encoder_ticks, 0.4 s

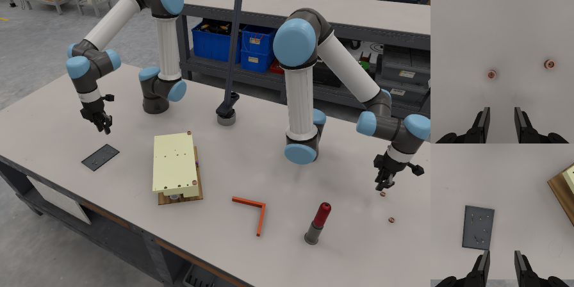R joints -6 -6 118 112 90 -6, 490 -332 202, 1 0 -100, 0 100 0, 34. L joints -92 -13 142 128 90 6, 184 732 91, 1 -1 -100, 99 13 0, 34. Camera 1020 484 911, -63 -35 -69, -46 89 -2
1977,1975,3389,3318,3070,1975,34,1001,1898,3661,3501,3070,2111,34

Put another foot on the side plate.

1978,1976,3389,3318,3070,1976,34,963,2027,3660,3639,3072,2102,33
